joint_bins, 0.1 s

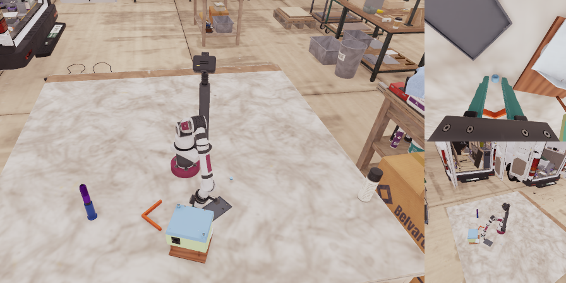R joints -55 45 107 -41 48 126, 269 247 25, 17 -31 -94, 87 50 -1, 29. Camera 1042 869 1292, -65 -43 -63, -57 82 3

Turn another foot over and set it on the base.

125 132 124 122 137 131 92
